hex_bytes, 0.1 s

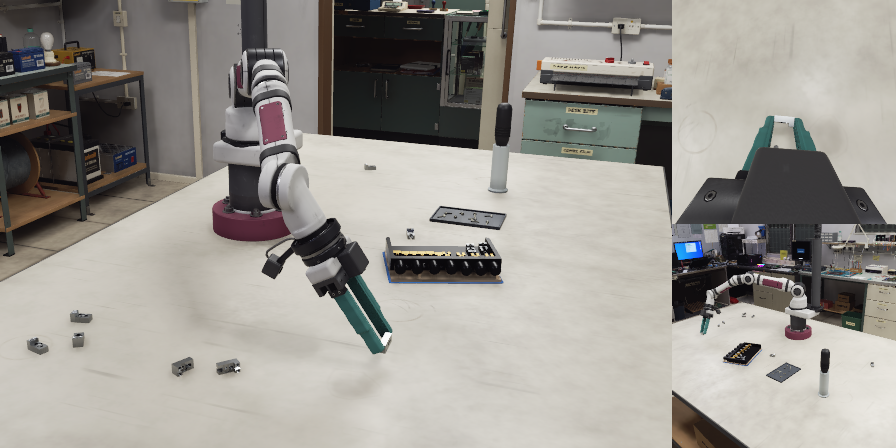R 64 488 940, 52 85 -4, -34 16 -93, 28. Camera 532, 0 33 94, 100 -1 0

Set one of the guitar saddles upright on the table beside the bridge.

7F375E81086A806993FE2
